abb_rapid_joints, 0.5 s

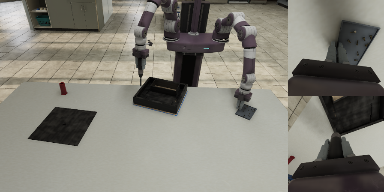R joints 30 24 25 88 0 43 0, 423 -400 268, 0 0 -100, 50 86 0, 35. L joints 12 61 32 64 0 23 -49, 487 277 15, 1 0 -100, 61 79 1, 10. Torso joints 778. Base. Camera 1650 -311 877, -82 -4 -56, -6 100 0
T_ROB_R: MoveAbsJ [30.2,23.8,24.7,88.0,-0.1,43.4,0.1], vmax, fine, tool0;
T_ROB_R: g_MoveTo 34.9;
T_ROB_L: MoveAbsJ [11.8,60.8,32.1,64.1,-0.2,22.6,-49.2], vmax, fine, tool0;
T_ROB_L: g_MoveTo 9.9;
Set_torso [777.9];
Set_base [0.0,0.0,0.0];

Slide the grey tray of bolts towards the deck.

T_ROB_R: MoveAbsJ [24.4,20.0,27.6,93.0,7.4,37.5,1.8], vmax, fine, tool0;
T_ROB_R: g_MoveTo 24.9;
T_ROB_L: MoveAbsJ [12.0,55.6,32.3,67.6,0.7,24.8,-47.9], vmax, fine, tool0;
Set_base [-0.1,0.1,0.0];
